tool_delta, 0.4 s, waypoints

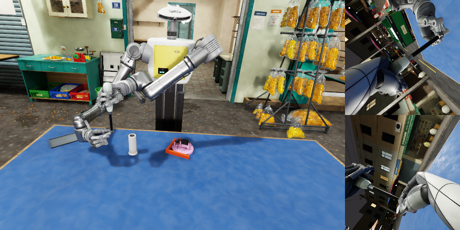R -248 445 726, 95 -32 -4, -5 -3 -100, 0, tips 19 45 122, 20 56 123, 7 49 68, -11 47 60. L -244 288 664, -5 10 -99, 99 -13 -6, 0, tips 19 -52 133, 17 -65 134, 7 -41 78, -10 -37 74. Base. Camera 628, 2 43 90, 100 -5 0

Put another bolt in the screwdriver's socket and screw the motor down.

R499500499496498501501t500505497i501496498m500499501r500499500 L500500500500501500501t500498499i500502500m500498497r500497493
